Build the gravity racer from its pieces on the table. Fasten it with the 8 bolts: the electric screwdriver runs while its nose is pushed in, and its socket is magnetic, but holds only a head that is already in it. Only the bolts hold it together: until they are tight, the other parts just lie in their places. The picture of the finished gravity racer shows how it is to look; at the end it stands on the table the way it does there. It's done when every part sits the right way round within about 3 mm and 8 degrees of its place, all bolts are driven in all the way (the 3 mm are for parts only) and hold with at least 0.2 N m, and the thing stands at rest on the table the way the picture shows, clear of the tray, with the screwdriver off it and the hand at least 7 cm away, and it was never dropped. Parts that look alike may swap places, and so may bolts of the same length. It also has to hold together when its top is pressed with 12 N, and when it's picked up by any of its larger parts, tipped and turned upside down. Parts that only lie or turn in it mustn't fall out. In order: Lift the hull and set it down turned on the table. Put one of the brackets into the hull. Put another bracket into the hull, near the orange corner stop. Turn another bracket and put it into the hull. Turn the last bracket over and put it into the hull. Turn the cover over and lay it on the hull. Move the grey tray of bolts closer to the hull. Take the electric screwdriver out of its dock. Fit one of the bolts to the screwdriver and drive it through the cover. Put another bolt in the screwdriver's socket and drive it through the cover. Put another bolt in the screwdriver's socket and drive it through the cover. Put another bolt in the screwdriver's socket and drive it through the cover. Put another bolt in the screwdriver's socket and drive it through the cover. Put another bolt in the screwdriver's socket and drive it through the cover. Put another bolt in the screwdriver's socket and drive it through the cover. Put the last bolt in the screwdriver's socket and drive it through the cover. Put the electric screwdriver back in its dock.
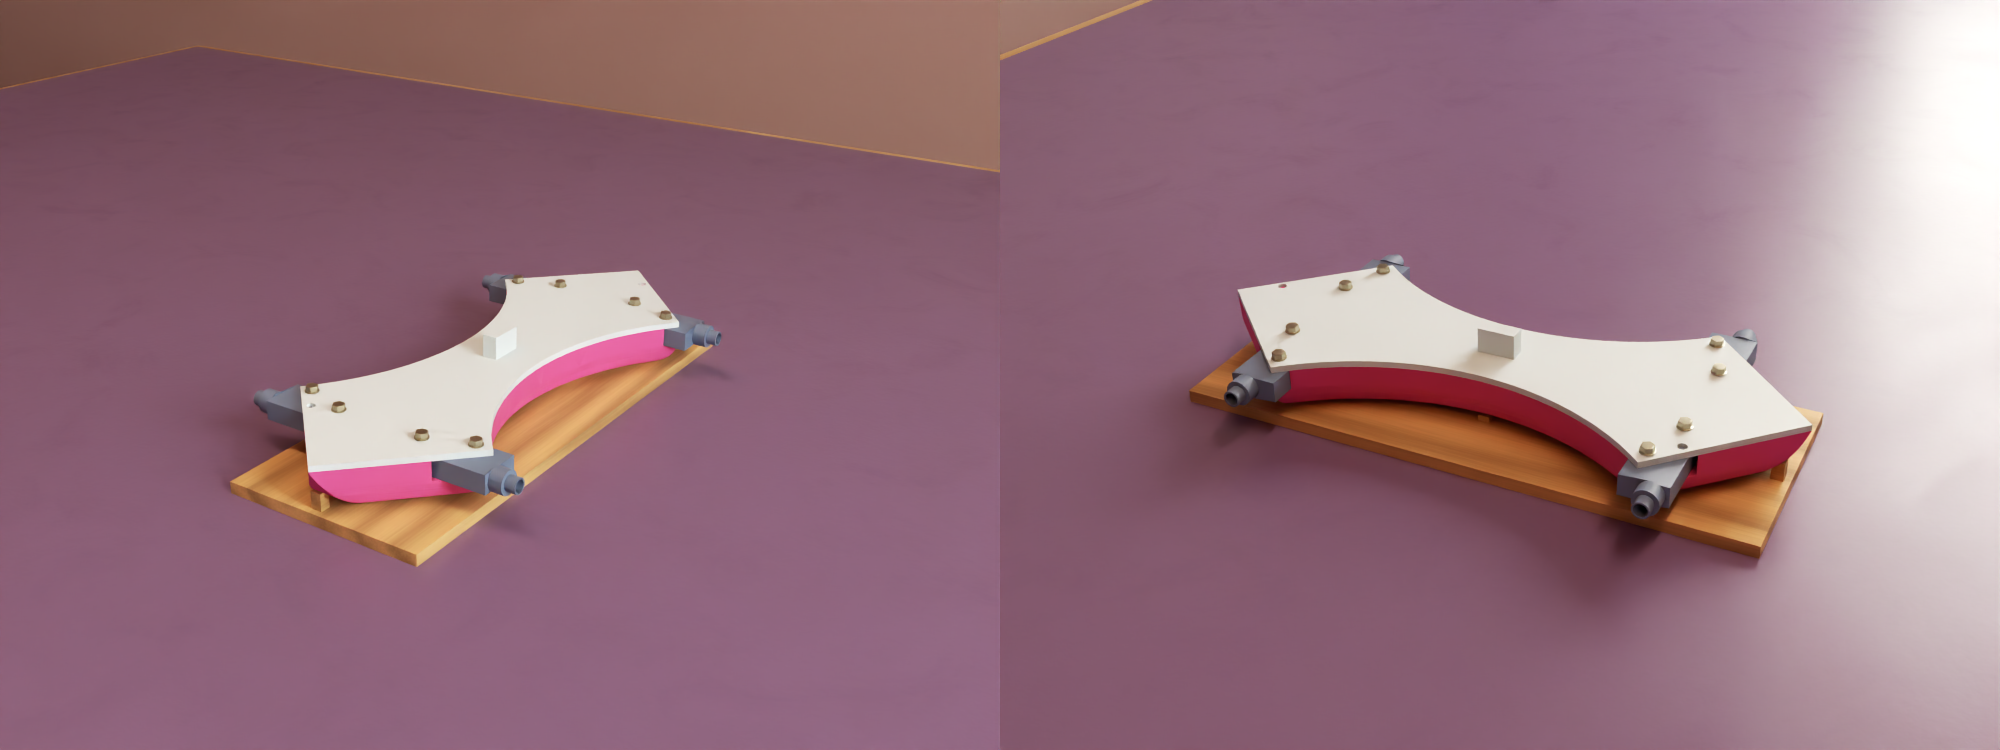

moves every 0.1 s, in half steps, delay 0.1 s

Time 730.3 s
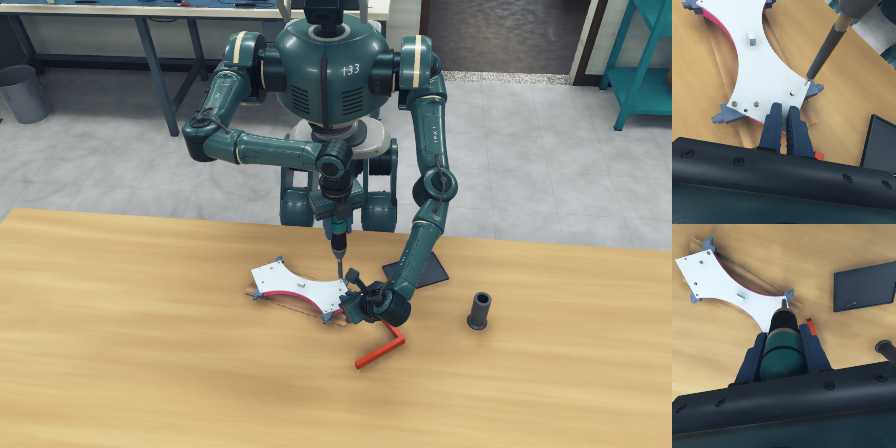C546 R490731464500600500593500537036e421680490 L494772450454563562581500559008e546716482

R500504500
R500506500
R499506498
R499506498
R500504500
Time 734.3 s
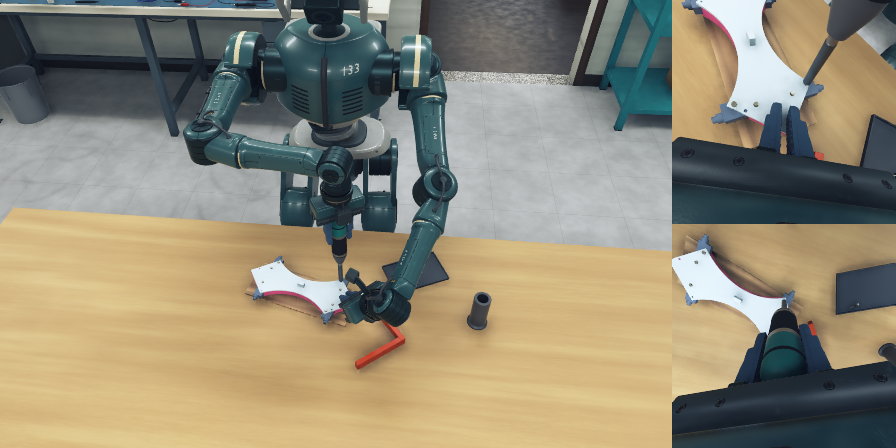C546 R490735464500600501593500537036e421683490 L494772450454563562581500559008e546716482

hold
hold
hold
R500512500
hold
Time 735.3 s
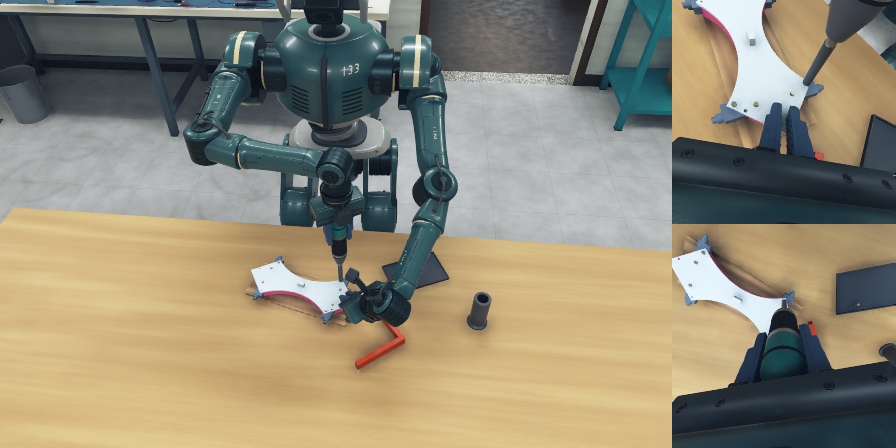C546 R490735464500600501593500537036e421683490 L494772450454563562581500559008e546716482

hold
R500512500
hold
R500512500
hold
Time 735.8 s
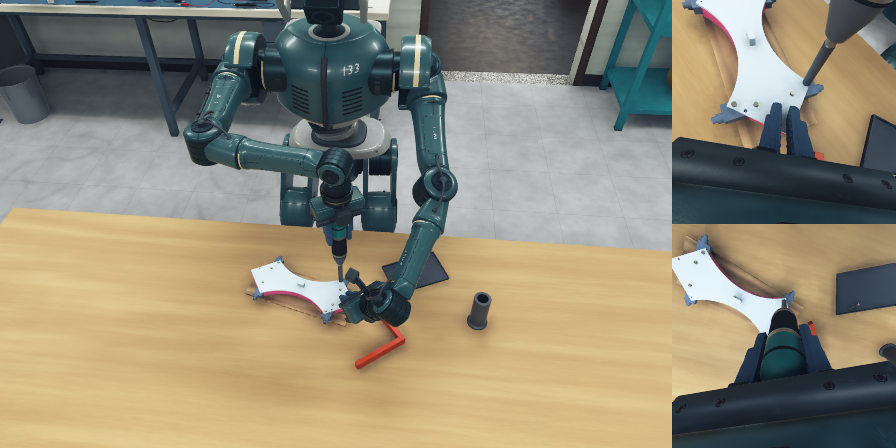C546 R490736464500600501593500537036e421683490 L494772450454563562581500559008e546716482

R500512500
hold
R500512500
hold
R500512500
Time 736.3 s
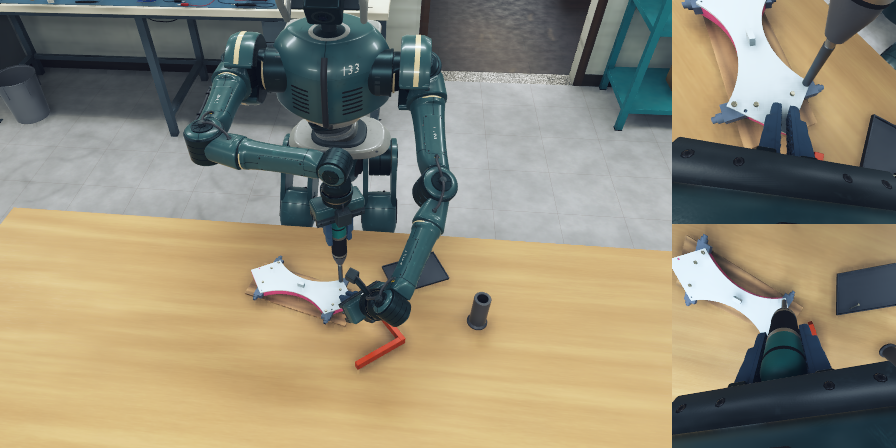C546 R490736464500600501593500537036e421683490 L494772450454563562581500559008e546716482

hold
R500512500
hold
R500512500
hold
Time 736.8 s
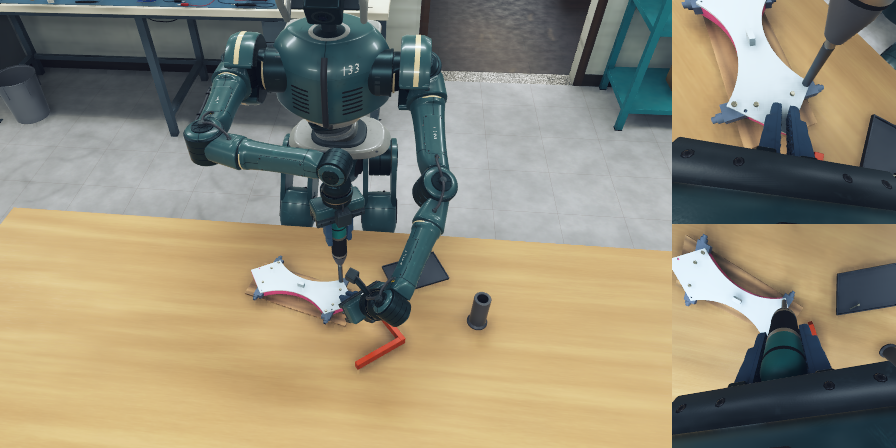C546 R490736464500600501593500537036e421683490 L494772450454563562581500559008e546716482

R500512500
hold
R500512500
hold
R500512500
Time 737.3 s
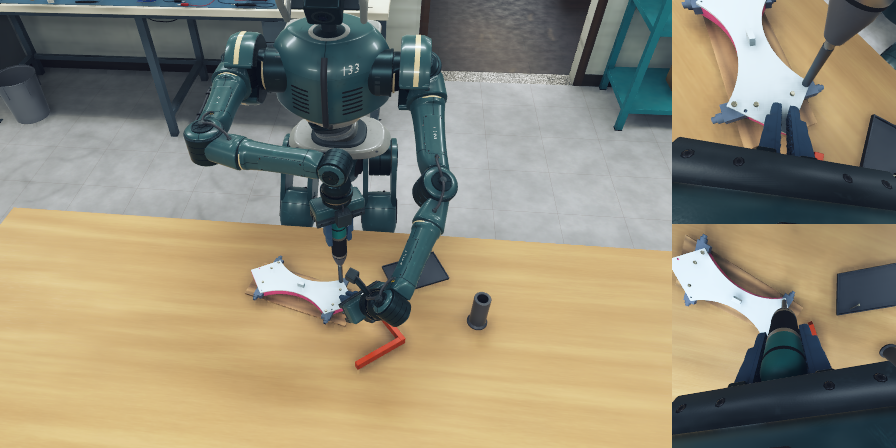C546 R490736464500600501593500537036e421683490 L494772450454563562581500559008e546716482

hold
R500512500
hold
R500512500
hold
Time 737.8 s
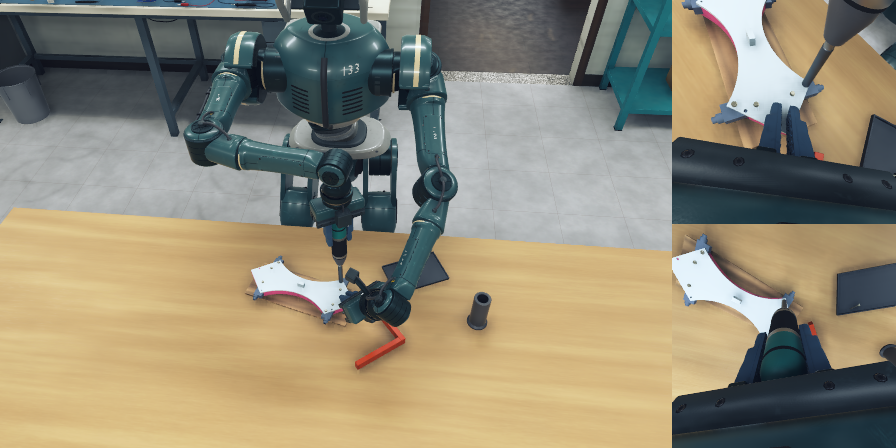C546 R490736464500600501593500537036e421683490 L494772450454563562581500559008e546716482

hold
hold
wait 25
R500510500
R500506500
R500500500
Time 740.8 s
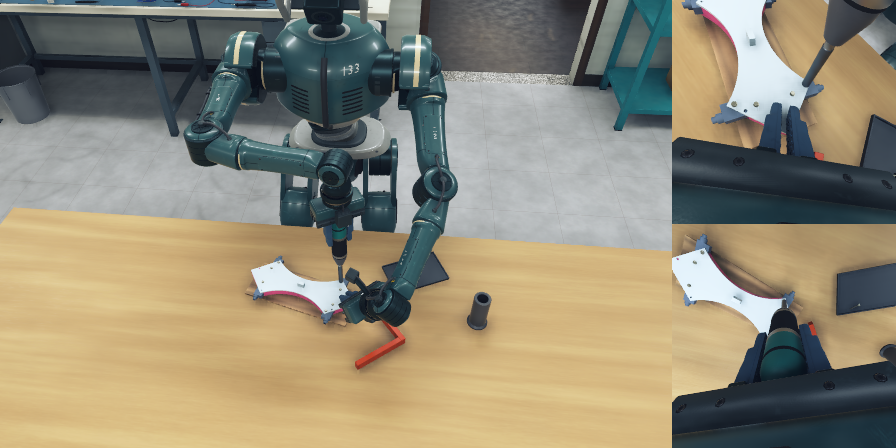C546 R490736464500600501593500537036e421683490 L494772450454563562581500559008e546716482

R500492500
R500488500
R500480500
R500474500 L501506502
R500480500 L500502504
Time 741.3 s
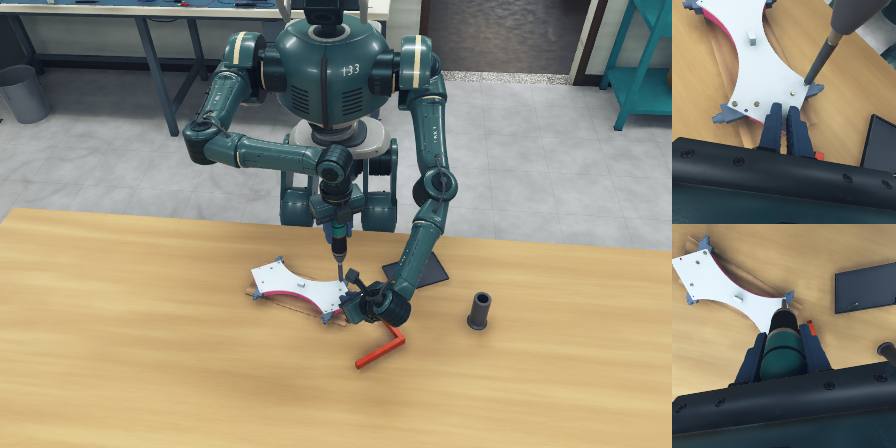C546 R490733464500600501593499537036e421682490 L494772450454563562581500559008e546716482

R500486500 L502492504
R500482500 L508476503495500498500
R497476508 L520468507489502494505
R489470524 L540474513479502487500
R479468542 L560482518468504481508
